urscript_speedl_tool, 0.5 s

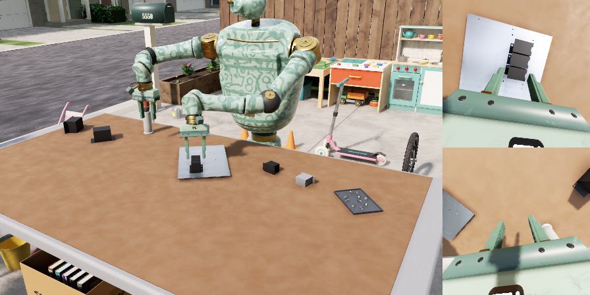R -335 530 1722, 0 100 0, -91 0 42, 50. L -114 612 1454, 1 94 -34, -100 -1 -7, 50. Base. Camera 662, -1 37 93, 100 3 0

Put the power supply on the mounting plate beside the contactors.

speedl(in_tool([0.000, 0.000, 0.000, 0.00, 0.00, 0.00]), a=5) # right
rq_move(140) # right
speedl(in_tool([0.056, -0.103, -0.040, 0.04, -0.16, 0.46]), a=5) # left
rq_move(133) # left
set_base([0.000, 0.000, 0.000])
